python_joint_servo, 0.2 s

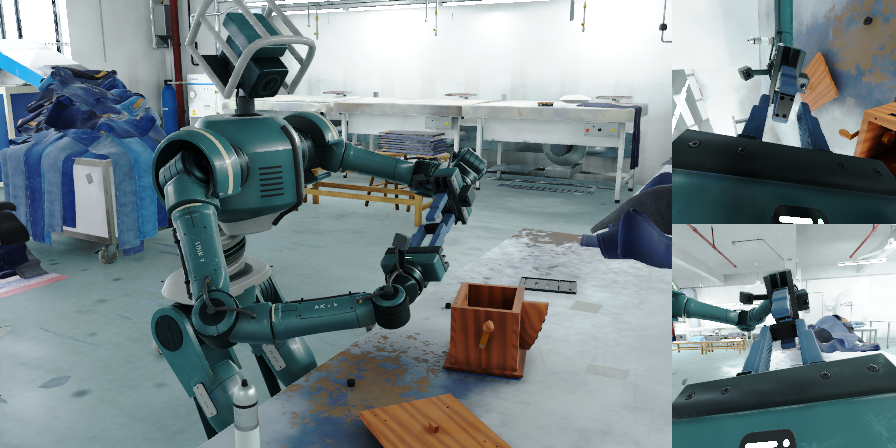R joints 34 29 -35 84 -25 62 -104, 490 -59 287, 0 91 42, 98 -8 16, 31. L joints 70 31 -63 93 -67 53 -143, 492 -41 295, 0 -91 -42, 17 42 -89, 35. Torso joints 377. Base. Camera 954 -1282 623, -47 85 -24, 88 48 -2
right.servo_j([0.588, 0.508, -0.608, 1.462, -0.436, 1.091, -1.818])
right.gripper.move(0.031)
left.servo_j([1.220, 0.549, -1.108, 1.625, -1.166, 0.924, -2.499])
left.gripper.move(0.035)
torso.move(0.377)
base.move(0.000, 0.000, 0.000)

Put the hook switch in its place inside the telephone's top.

right.gripper.move(0.026)
left.servo_j([1.219, 0.553, -1.107, 1.630, -1.165, 0.924, -2.499])
